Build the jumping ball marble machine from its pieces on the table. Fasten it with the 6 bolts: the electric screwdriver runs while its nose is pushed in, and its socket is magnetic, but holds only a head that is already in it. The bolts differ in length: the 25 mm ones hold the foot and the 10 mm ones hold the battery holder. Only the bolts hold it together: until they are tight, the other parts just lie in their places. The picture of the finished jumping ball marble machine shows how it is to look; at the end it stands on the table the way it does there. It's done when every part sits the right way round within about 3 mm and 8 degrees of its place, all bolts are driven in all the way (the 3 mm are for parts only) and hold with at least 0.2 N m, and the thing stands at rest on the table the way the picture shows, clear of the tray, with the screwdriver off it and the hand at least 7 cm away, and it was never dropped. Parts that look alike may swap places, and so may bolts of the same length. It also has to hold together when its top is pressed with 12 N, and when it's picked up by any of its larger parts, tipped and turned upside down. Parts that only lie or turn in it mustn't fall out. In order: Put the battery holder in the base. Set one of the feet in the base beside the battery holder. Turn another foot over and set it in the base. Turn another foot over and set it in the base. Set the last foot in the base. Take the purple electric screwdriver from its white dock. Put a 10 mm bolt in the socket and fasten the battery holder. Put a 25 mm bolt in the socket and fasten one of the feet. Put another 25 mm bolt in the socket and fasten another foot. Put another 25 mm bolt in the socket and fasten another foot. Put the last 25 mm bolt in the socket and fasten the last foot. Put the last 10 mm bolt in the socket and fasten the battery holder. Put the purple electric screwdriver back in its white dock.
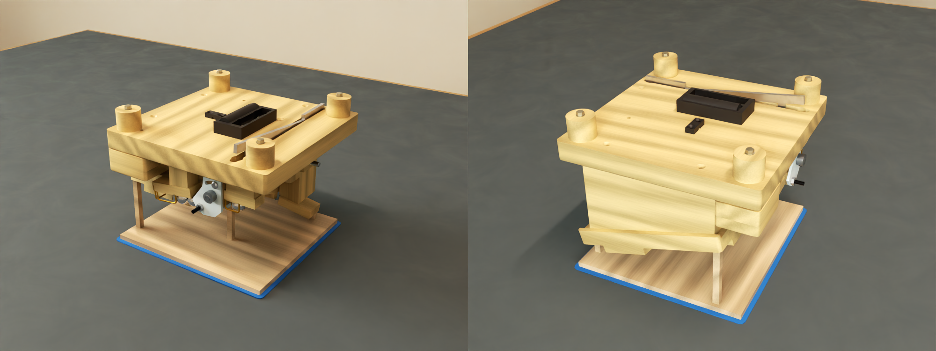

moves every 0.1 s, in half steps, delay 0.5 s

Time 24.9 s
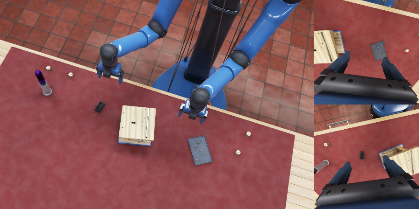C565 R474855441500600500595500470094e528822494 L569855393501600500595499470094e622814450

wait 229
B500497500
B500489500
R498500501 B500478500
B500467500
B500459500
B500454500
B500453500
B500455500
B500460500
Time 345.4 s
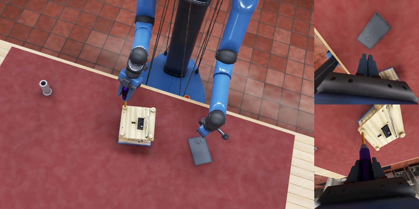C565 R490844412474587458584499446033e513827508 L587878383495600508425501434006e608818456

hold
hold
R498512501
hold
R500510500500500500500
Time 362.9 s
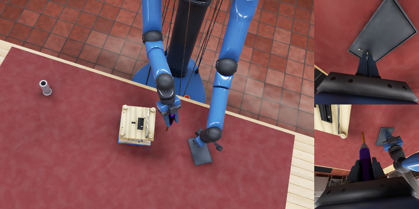C565 R545847382523587457589499545033e522824482 L586912383487598517425501434006e608821445

L500500500500500500494
hold
hold
hold
hold
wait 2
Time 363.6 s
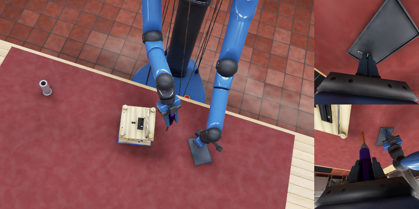C565 R545847383523587457589499545033e522824482 L587913383487598517425501434006e608819443

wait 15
L500498500
L500494500
L498490501
L499488503
L500486504
L500486504501498502500
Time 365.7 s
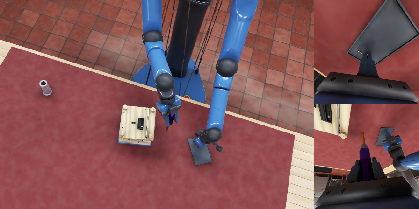C565 R545847382523587457589499545033e522824482 L587913383487598517425501434002e608819443

L500486504501494502500
L500488504502482503500
L499488505505468504500
L496488505507454508500
L495488507509444511500
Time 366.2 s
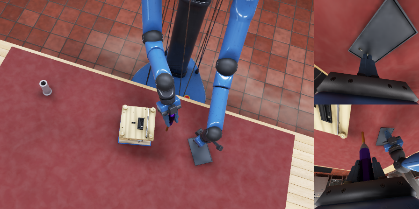C565 R545847382523587457589499545033e522824482 L587911383487598517425501433002e608821445

L495486507511440512500
L495488507513438511500
L495488507516438512500
L496488509519440512500
L496490509519442512500
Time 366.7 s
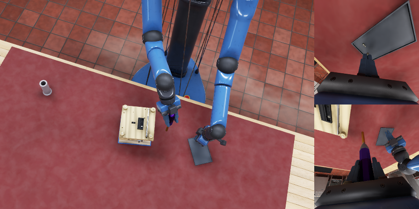C565 R545847382523587457589499545033e522824482 L586907384477596515448501414002e611824449

L493488508520442514500
L493488508522442515500
L493488508524442514500
L491488508525444516500
L490490506526444517500
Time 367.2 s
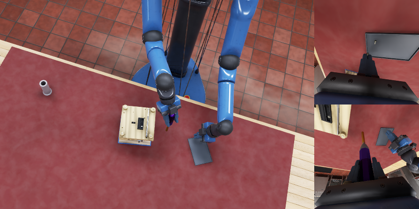C565 R545847382523587457589499545033e522824482 L585904386460591510505513401002e615829457

L489490504528446516500
L486490504531446517500
L487488501532446519500
L488490500532448519500
L487490498533450520500
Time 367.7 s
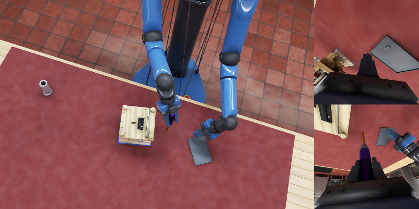C565 R545847382523587457589499545033e522824482 L582901388444583502552537423002e617832464

L485490497535452521500
L485492497535452521500
L485492495536452523500
L485490495537454525500
L486492496539456524500
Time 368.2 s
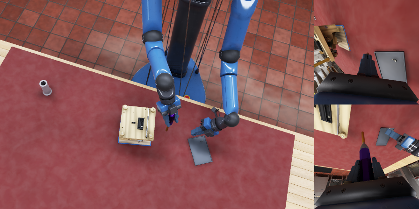C565 R545847382523587457589499545033e522824482 L579898388432573493572564473002e618835469

L486492496540456525500
L487492494539458528500
L487492494539460528500
L487492494541460527500
L487492494542462529500
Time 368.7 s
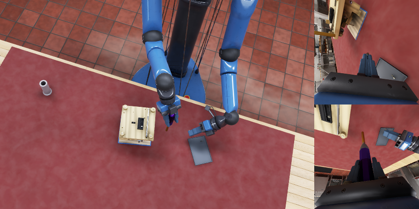C565 R545847382523587457589499545033e522824482 L574896387423562484556578529002e619836472

L489492493543462531500
L487492494543464531500
L487492494541466532500
R504492500 L489492493542468533500
R514488496 L489492493543468535500
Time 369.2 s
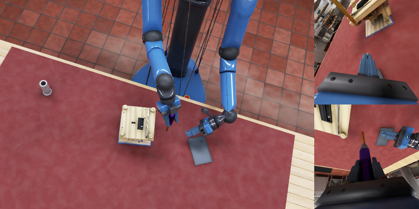C565 R545847382523587457589499545033e522824482 L570894385417549473515566574002e619836475

R530484492 L489492493537472532500
R543486487 L490494494531478526500
R555490484 L490494494522486518500
R558494485 L490494494510492510500
R550504487 L490496494505496504500
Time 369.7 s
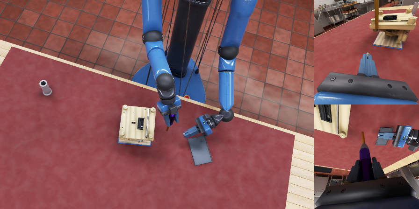C565 R546846382523587457589499545033e522824482 L567892383415537463472527592002e618837476

R538508490 L491496496
R522508494 L492496498
R512506497 L494498497
L495498499
hold
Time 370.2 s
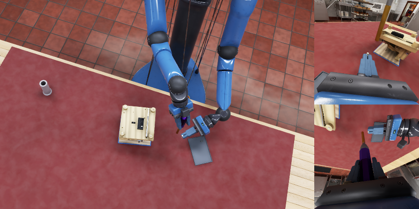C565 R560844378523587457589500545033e528820477 L564891381415530457455500589002e617837477

hold
hold
hold
hold
hold
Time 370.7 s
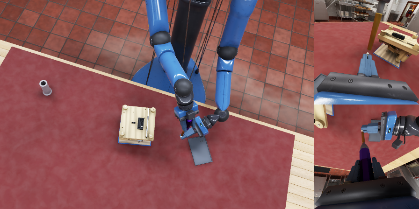C565 R564846376523587457589499545033e531819476 L562891380415530457455500589002e617837476

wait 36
R500500500
R500504500
R500510500
R498514501
R498510501 L500498500
R497506499
R500502500
hold
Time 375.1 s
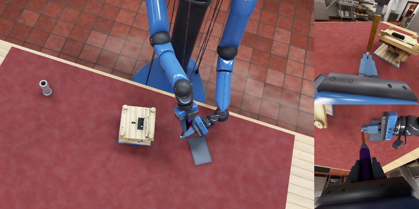C565 R564848376523587457589499545033e531819476 L562891380415530457455500589002e617837476

hold
hold
hold
hold
hold
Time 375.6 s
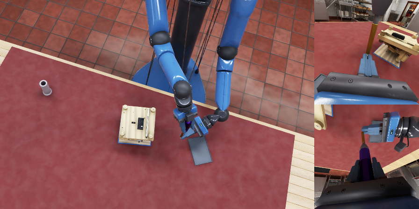C565 R564850376523587457589499545033e530819476 L562890380415530457455500589002e617837476

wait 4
R498498501
hold
R501500502
hold
R499500503
hold
hold
R497498499500502500500
R497500499500516500500
R497500499500530500500
R497498499500536500500
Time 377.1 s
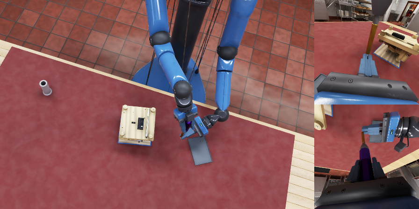C565 R564851376523587456589500545033e530819476 L562891380415530457455500589002e617837476

R496498500500538500500
R497498502500538500500
R496498500500538500500
R496498500500538500500
R496496500500538500500
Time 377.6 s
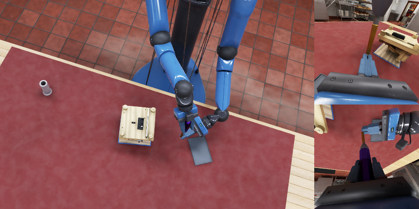C565 R563851376517587454594499534033e531819477 L562891380415530457455500589002e617837476

R497498502500538500500
R497500502500538500500
R496500505500538500500
R496498505500538500500
R495498503499538498500
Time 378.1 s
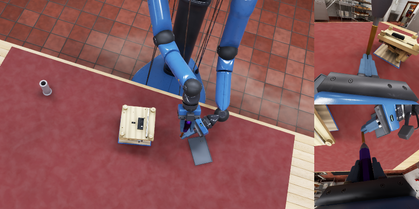C565 R562851376500587451600499498033e535819477 L562890380415530457455500589000e617837476

R497498502500534500500
R499500503500520500500
hold
hold
hold
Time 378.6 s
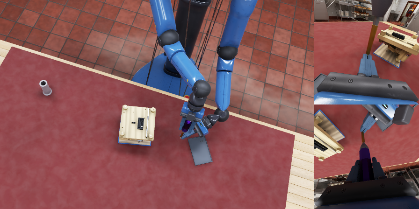C565 R561851376481587454592500461033e540815475 L562891380415530457455500589002e617837476

R501498502
hold
hold
hold
hold
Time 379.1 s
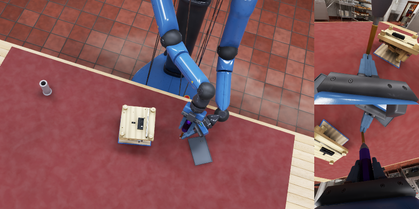C565 R560851376474587458585500447033e542812473 L562891380415530457455500589002e617837476

hold
R502496503
hold
hold
hold
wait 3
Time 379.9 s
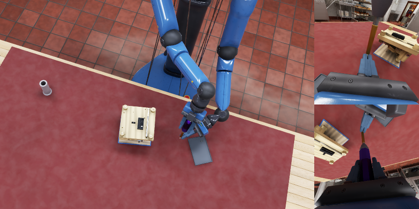C565 R560851376474587457585500447033e542813473 L562890380415530457455500589002e617837476

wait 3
R502500503
hold
R501500502
R500500500
R502500499
R504500500501490497500
R505498501501474497500
R505498501501464497500
R503498501501462497500
R504500502501462497500
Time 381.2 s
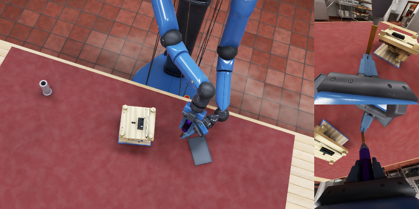C565 R560851376474587458585500447033e542812473 L562891380415530457455500589002e617837476

R505500501500462500500
R507498500500462500500
R506498499501462497500
R504498500501462497500
R505498501499462498500
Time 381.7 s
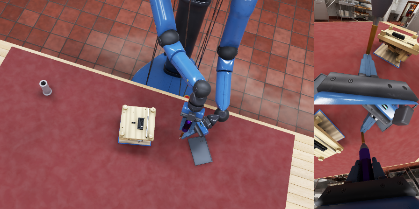C565 R561851376485587453595500469033e539816476 L562891380415530457455500589000e617837476

R505498501500462500500
R505498501500464500500
R504498502499464498500
R505500504499462498500
R504500502501472497500
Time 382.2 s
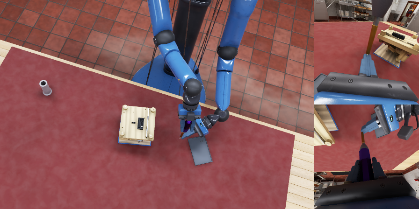C565 R563851376503587451600500506033e535819478 L562891380415530457455500589000e617837476

R503498501501488497500
R501498502500502500500
hold
hold
hold
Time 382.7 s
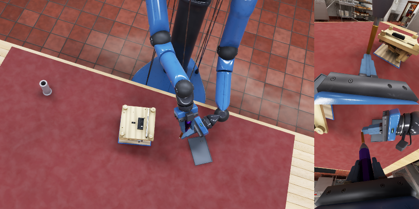C565 R564851376520587455591500541033e531820477 L562890380415530457455500589000e617837476

R498496501 L500500500
hold
hold
hold
hold
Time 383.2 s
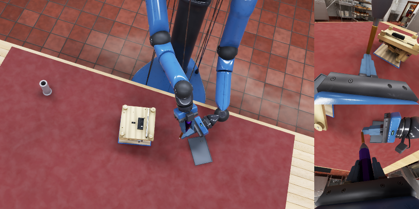C565 R564851376521587456590501544033e531820477 L562890380415530457455500589000e617837476

hold
hold
hold
hold
R501498502
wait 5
L500498500500500500514
L500498500500500500513
hold
hold
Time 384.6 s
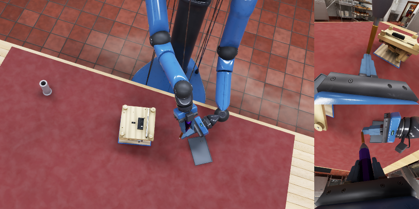C565 R564851376521587456590501544033e531820477 L562891380415530457455500589000e617837476

hold
R494494501 L502498503
R485488502
R472482512 L506498503
R460474523500502500500 L510494506
R449468536500508500500 L514492508
R444462546499512498500 L516492507
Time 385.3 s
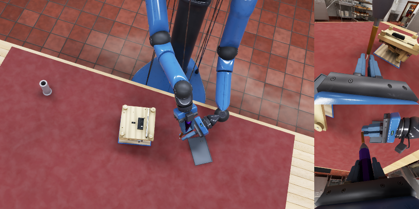C565 R564851376521587456590500544033e531820477 L562890380415530457455500589013e617837476

R442462556499512498500 L519494505496502498500
R442462559500514500500 L519494505494504494500
R443464561500516500500 L519494505484514484500
R443466561499516498500 L518494503471524473500
R443470561501514497500 L520496502460532463500
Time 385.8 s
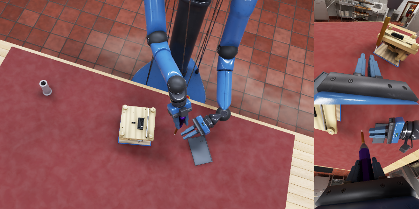C565 R555846381520587456591500542033e527823480 L565890381415530457455500589013e617837478

R443474558502512499500 L521498504453540458500
R453486550500510500500 L520498502450544457500
R465502539500508500500 L519500501450546457500
R479514524 L522502501453550458500
R493516508 L523502500453552458500
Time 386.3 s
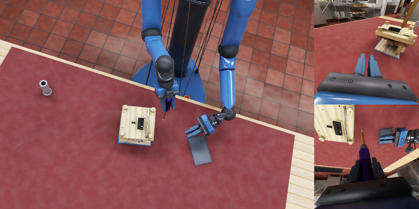C565 R539836397515586452596499529033e521830491 L570888382415535462465517592013e619837478

R500510500 L522504499454554460500
R500504500 L522510499456556463500
L522512499457558465500
R499500503 L519516501458558464500
R499500503 L516518500460560463500
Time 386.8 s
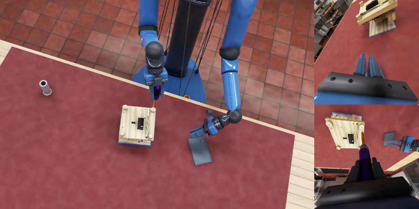C565 R528834409512587451598498521033e517834500 L576888383420555477520562576013e620836473

L517520502464564465500
L514522501465566467500
R500500500 L513524502468566468503
L513522502469568467500
L512520500474568467500
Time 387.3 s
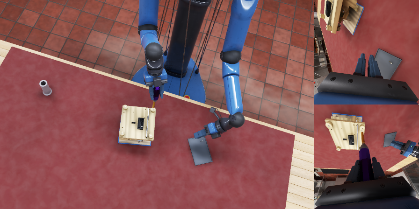C565 R527836409512587452598498521033e517834501 L582891382434574489572567519013e619834467

L510522501477570467500
L510522501479572468495
L509520499484572468500
L509520499486570469500
L509522499491560473505
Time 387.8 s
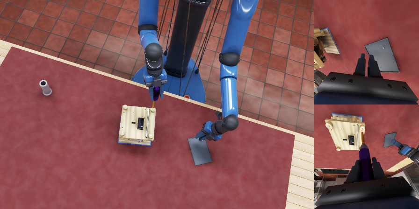C565 R527837409512587452598498521033e517834501 L586898382456590498578537450014e616832462

L509520499494546478500
L504518500496528486500
L501516502497512495500
L501512502
L501510502
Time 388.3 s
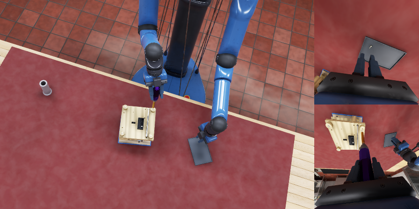C565 R527837409512587452598498521033e517834501 L589904382486599501532506405011e611830459

L500506500
L500504500
hold
hold
hold
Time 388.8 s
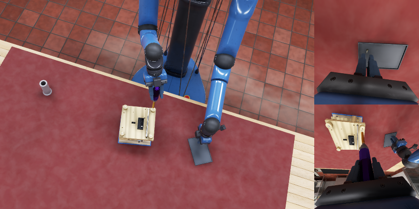C565 R527837409512587452598498521033e517834501 L590909382497600500509501400011e609829457

hold
hold
hold
hold
hold
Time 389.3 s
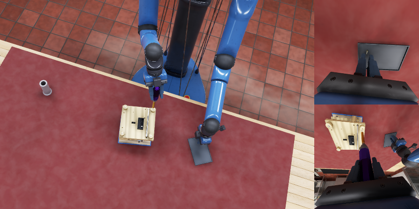C565 R527837409512587452598498521033e517834501 L590910382497600500509501400011e609829457

hold
hold
hold
hold
hold
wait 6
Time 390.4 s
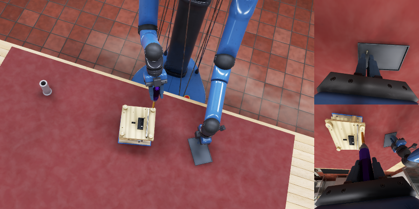C565 R527837409512587452598498521033e517834501 L590910382497600500509501400011e609829457

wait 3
R502500503
R503504505
R506506506
hold
R501500502
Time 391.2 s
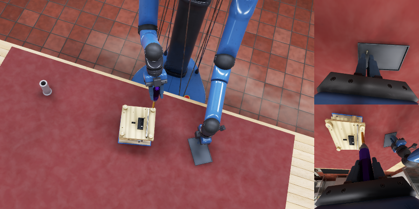C565 R527837409512587452598498521033e517834501 L590910382497600500509501400011e609829457

R498500501
R499502503
hold
R500500500
R500504500
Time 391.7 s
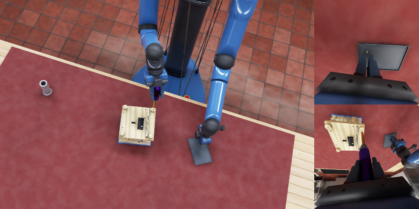C565 R528838410512587451598498521033e517835502 L590910382497600500509500400011e609829457

R498508501
R498508501
R498508501
R498508501
R500506500
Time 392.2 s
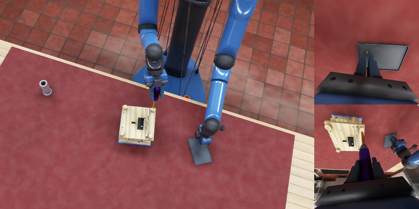C565 R528839410512587452598498521033e517835503 L590910382497600500509500400011e609829457

R500506500
R500506500
hold
hold
hold
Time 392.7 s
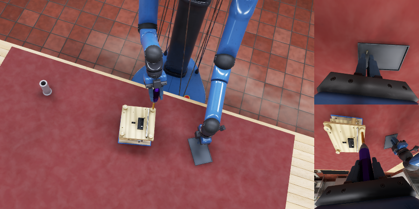C565 R528842410512587452598498521033e517835504 L590910382497600500509500400011e609829457

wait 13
R500504500
R500506500
R502508499
hold
R500506500
R500508500
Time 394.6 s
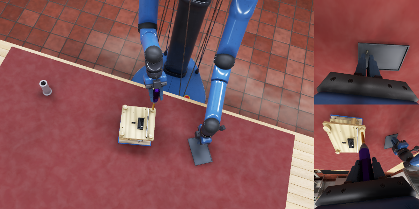C565 R528843409512587451598498521033e517835505 L590910382497600500509500400011e609829457

hold
R500508500
R502508499
hold
R503510498
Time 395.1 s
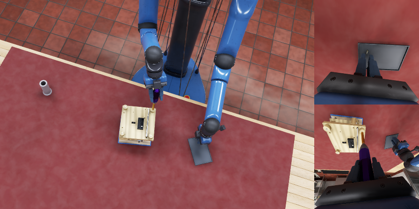C565 R528843409512586451598499521033e517836505 L590910382497600500509500400011e609829457

R503510501
R501508502
hold
R500510500
hold
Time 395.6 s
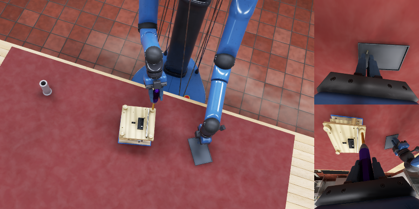C565 R528844409512587451598499521033e517835505 L590910382497600500509500400011e609829457

hold
hold
hold
hold
hold
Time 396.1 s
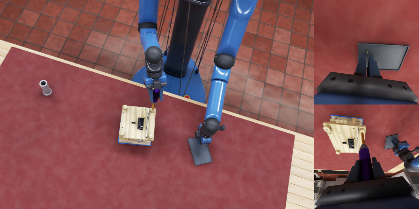C565 R528844410512587451598499521033e517836505 L590910382497600500509500400011e609829457

hold
hold
hold
hold
hold
